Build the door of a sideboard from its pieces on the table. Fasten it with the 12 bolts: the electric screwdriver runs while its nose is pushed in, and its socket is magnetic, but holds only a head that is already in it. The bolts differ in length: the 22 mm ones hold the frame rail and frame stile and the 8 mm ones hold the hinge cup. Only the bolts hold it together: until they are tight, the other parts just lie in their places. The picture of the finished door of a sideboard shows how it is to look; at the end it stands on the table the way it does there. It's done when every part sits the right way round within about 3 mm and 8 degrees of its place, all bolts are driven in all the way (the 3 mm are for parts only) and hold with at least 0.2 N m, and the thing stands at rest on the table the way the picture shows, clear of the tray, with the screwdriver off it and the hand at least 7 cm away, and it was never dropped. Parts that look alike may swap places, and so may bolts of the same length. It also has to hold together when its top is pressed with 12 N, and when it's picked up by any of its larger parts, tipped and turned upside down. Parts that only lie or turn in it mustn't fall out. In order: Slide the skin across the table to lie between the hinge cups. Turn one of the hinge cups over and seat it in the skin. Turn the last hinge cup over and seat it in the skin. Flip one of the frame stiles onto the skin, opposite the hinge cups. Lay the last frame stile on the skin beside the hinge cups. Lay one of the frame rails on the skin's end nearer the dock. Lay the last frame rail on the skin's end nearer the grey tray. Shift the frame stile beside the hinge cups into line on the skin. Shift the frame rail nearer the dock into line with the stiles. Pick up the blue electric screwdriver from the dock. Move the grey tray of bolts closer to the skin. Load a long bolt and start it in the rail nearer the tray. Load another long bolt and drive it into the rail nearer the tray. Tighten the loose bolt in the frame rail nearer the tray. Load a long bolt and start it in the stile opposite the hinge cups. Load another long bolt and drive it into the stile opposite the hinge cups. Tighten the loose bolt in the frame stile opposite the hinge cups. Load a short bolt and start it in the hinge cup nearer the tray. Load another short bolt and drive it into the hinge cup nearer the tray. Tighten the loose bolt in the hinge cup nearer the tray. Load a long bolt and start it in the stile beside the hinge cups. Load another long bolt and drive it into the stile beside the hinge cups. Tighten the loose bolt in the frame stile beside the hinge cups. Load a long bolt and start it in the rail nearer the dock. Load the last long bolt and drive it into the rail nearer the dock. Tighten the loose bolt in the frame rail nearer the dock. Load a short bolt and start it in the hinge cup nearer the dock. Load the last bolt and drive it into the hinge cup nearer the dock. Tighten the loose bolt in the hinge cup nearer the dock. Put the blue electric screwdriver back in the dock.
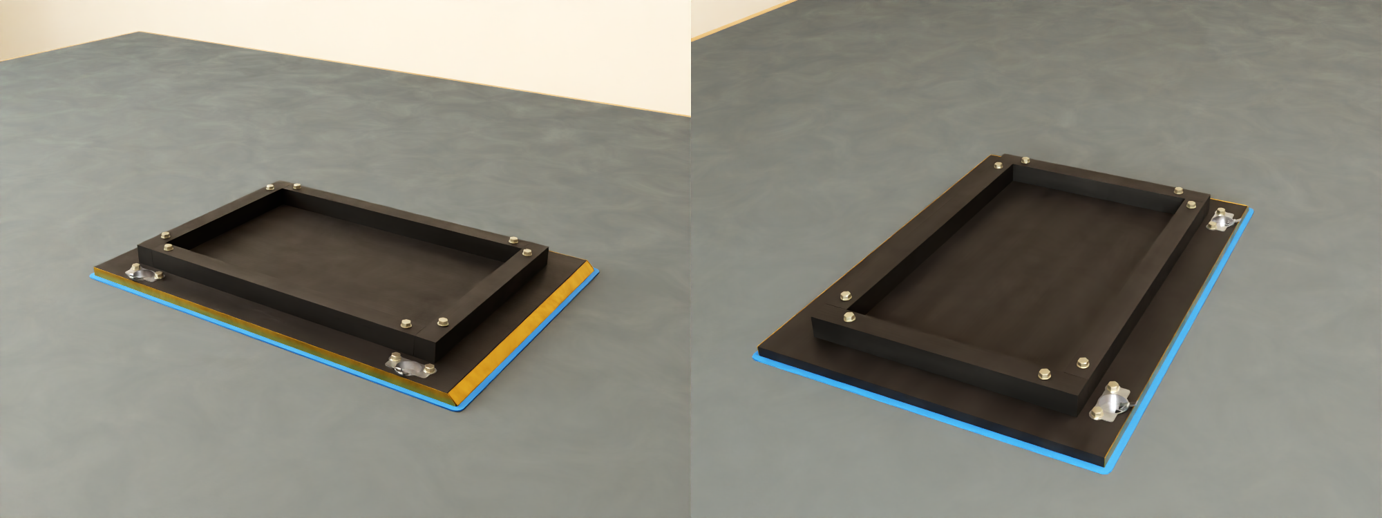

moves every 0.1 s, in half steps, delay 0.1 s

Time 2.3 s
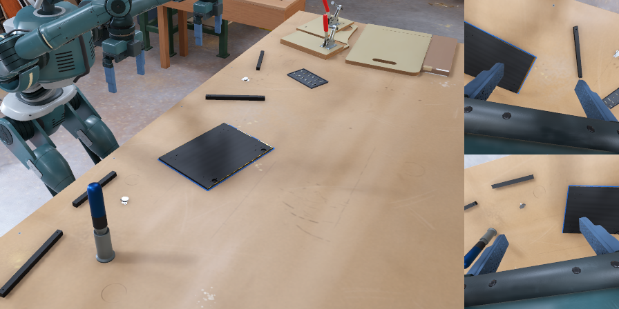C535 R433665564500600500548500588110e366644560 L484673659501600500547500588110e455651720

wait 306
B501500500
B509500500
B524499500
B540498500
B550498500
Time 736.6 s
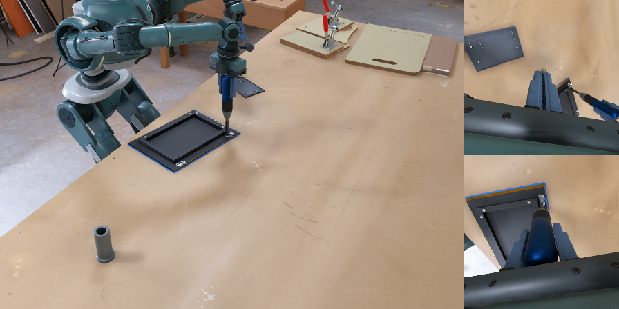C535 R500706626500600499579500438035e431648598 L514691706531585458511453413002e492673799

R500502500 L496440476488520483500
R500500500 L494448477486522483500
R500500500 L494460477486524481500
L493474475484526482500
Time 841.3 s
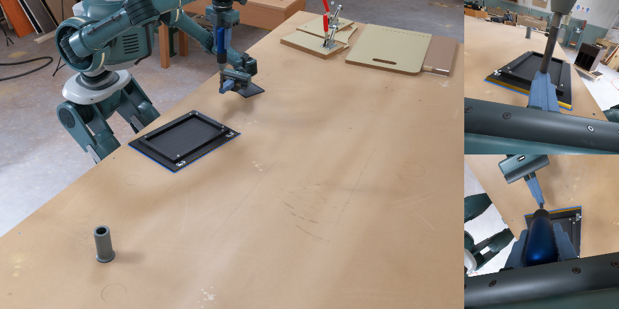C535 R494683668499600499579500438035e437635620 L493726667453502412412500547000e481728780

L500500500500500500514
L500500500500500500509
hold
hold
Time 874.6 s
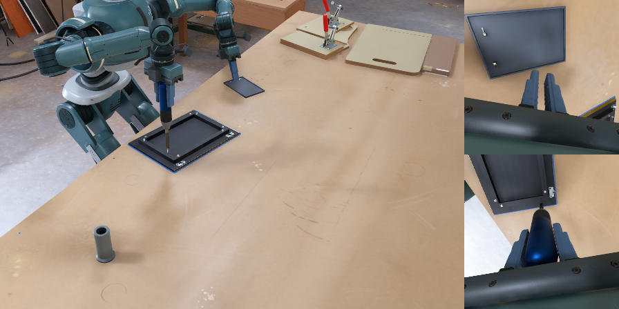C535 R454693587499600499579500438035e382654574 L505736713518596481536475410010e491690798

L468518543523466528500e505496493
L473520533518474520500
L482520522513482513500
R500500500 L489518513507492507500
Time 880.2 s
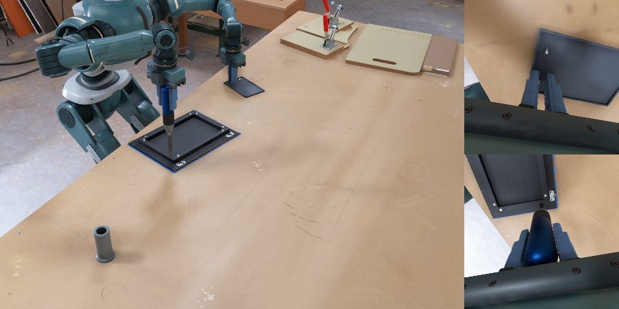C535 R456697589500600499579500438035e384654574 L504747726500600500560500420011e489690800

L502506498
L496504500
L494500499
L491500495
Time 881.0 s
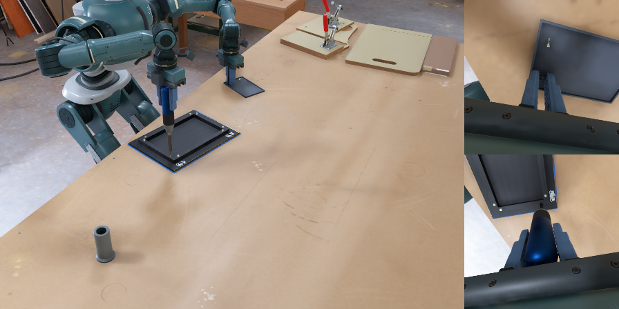C535 R456697589499600499579500438035e384654574 L501747724500600500560500420010e490691799

L493504495
hold
hold
L498504498500500502489
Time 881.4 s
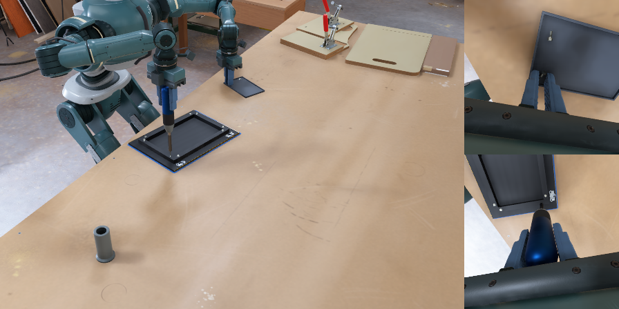C535 R456697589499600499579500438035e384654574 L500748723501600500560500420010e490692798

hold
hold
hold
hold
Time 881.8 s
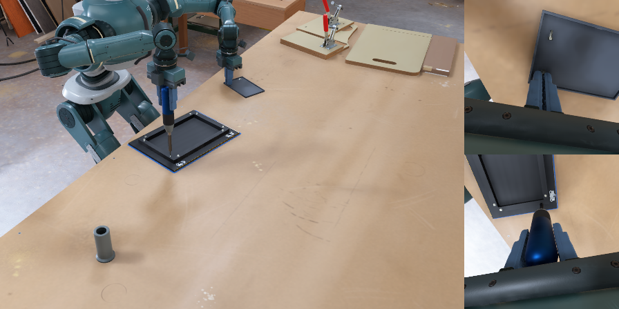C535 R456697589499600499579500438035e384654574 L500748723500600500560500420002e490692798

hold
hold
hold
hold
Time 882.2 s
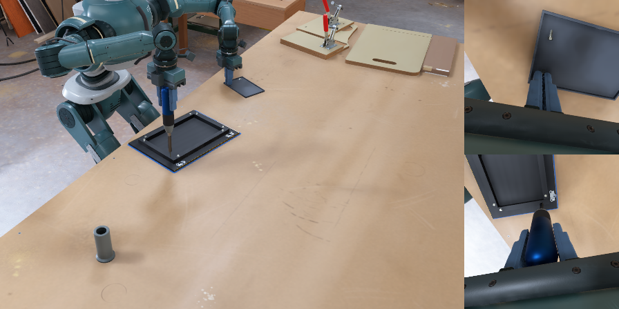C535 R456698589499600499579500438035e384654574 L500748723500600500560500420002e490692798

hold
hold
hold
hold
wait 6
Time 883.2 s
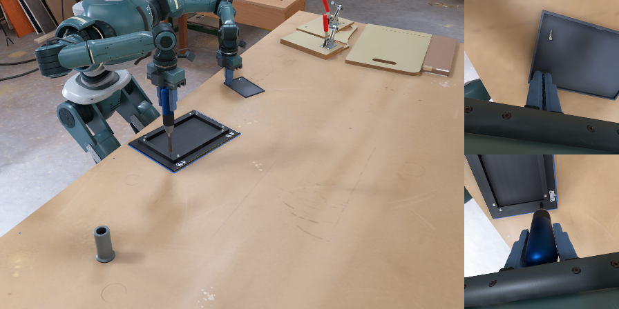C535 R456698589499600499579500438035e384654574 L500748723500600500560500420002e490692798

hold
hold
hold
hold
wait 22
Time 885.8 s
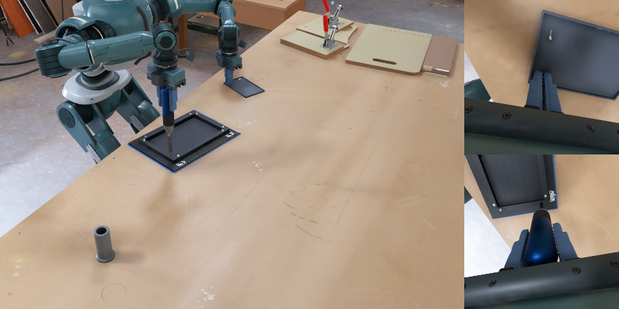C535 R456698589499600499579500438035e384654574 L500748723500600500560500420002e490692798

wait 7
R500500500 L500500500
R500502500 L500494500
R500506500 L500484498
R500510500 L500474498498502498500
R500514500 L503472494496506496500
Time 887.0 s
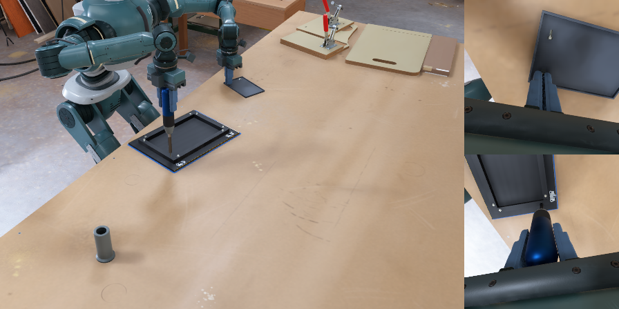C535 R456699589499600499579500438035e384655573 L500745723500600500560500420002e491691798

R498512500 L509474489495510492500
R498508500 L514480478491516489500
R500510500 L519482470486524485500
R500512500 L522484464484528484500
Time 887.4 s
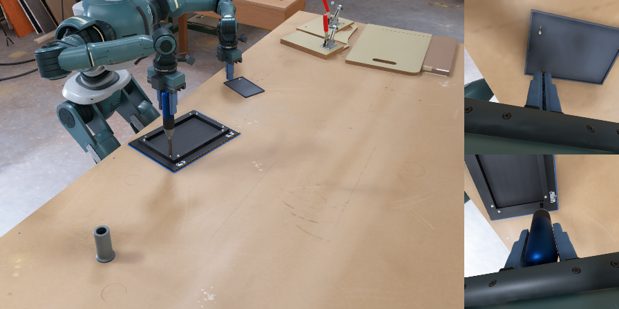C535 R456701589500600499579500438035e383656573 L502740720506600494552492415002e491690798

L522486462484528482500
L520486462484528482500
R500508498 L520486462484528482500
L522486462484528480500
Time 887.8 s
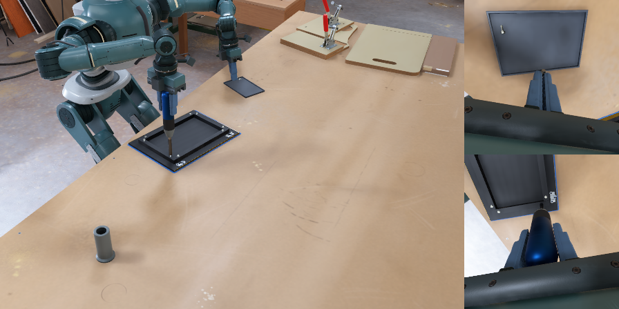C535 R456702589500600499579500438035e383656573 L507737711517597480530476408002e491690797

L520486462484530480500
R500508500 L520484462484530482500
L520482460484528482500
L518484460484528482500
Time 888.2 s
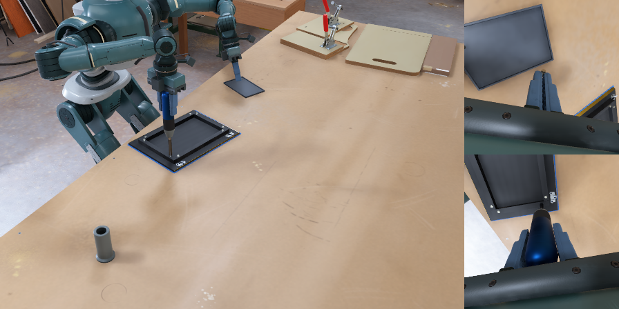C535 R456702589500600499579500438035e383656573 L511733703524590465505462408002e491691797

R500510498 L516486462484528482500
L512488465484528482500e495494507
L509488467484528482500
L503490470484530482500
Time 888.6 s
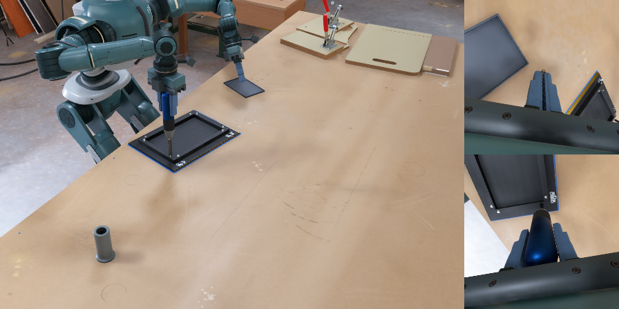C535 R456702589500600499579500438035e383655573 L514730695527582449480453414002e490690798

L499492472484530482500
L497490472482528482500
L497490472482528482500
L497492472484528482500
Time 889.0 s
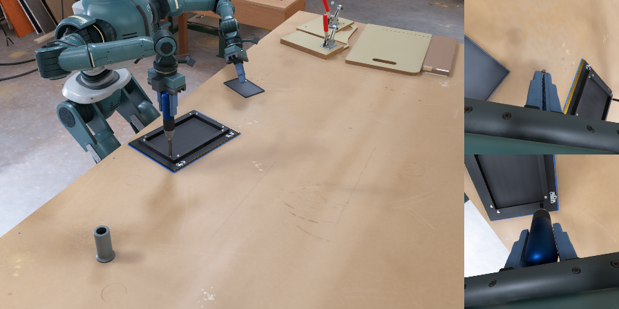C535 R456702589500600499579500438035e383655573 L514728689525571434456448427002e489691800

L497492472484530482500
L497492472484530482500
L497492472484528482500
L495490472484528482500
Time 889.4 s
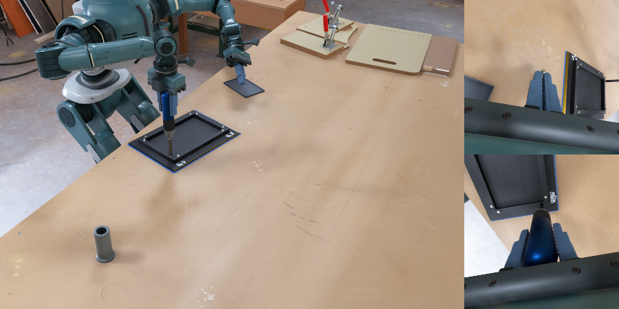C535 R456702589500600499579500438035e383655573 L513727683518559421434448446002e488692800

L495490472484528482500
R500508498 L491492475484530482500
L490494477484530482500
L486498479484528482500
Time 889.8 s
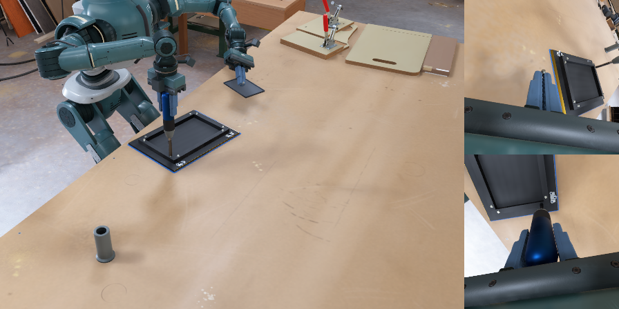C535 R456702589500600499579500438035e383656573 L511725678507548412418453468002e489694798

R500508500 L480498482484528482500
L476498482484530480500
L474500485484530480500
L474502485484530482500
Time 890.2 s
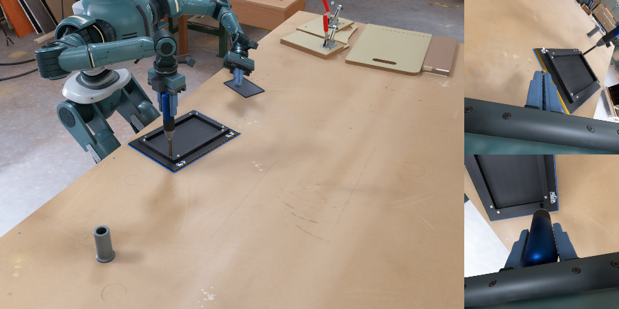C535 R456702589499600499579500438035e383656573 L507724674493537407408463492002e489700796

L476502486484530482500
L474502487484530482500
L474502487484528480500
L474502487484528480500
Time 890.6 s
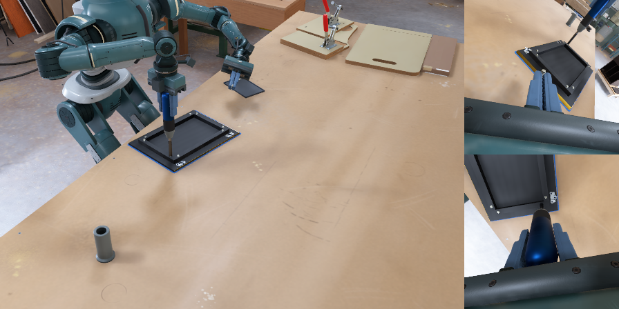C535 R456702589499600499579500438035e383656573 L501725671477528407404476516002e488708792

L474502487484530482500
L475502489486528481500
L477502488486526483500
L481502492489522487500e510518479
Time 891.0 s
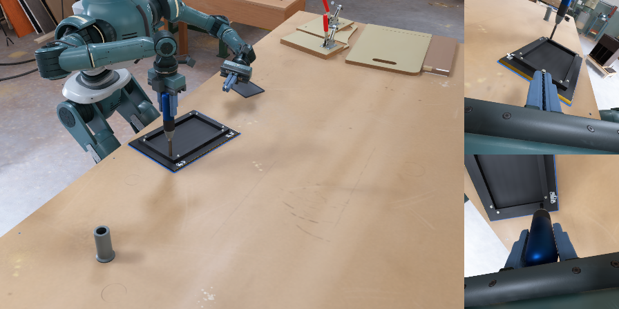C535 R456702589499600499579500438035e383656573 L496725669462522410408493538002e488715786

Re498502502 L487502495493516491500
L494500497495508494500
R498506500
hold
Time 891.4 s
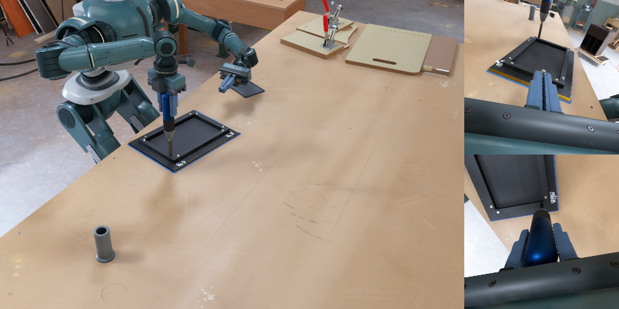C535 R456702589500600499579500438035e383656573 L493725668454519413412500547002e489717784

hold
hold
hold
hold
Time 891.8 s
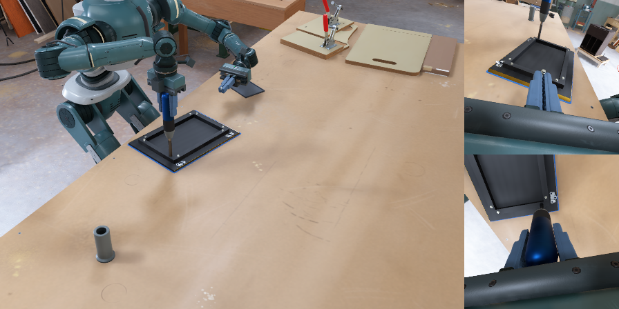C535 R456703589500600499579500438035e383656573 L493726668454519413412500547002e489717784

hold
R500508500
R502510500
hold
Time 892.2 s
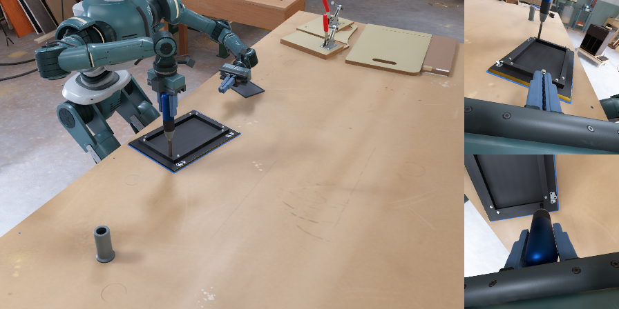C535 R456703589500600499579500438035e383656573 L493726668454519413412500547002e489717784

hold
hold
hold
hold
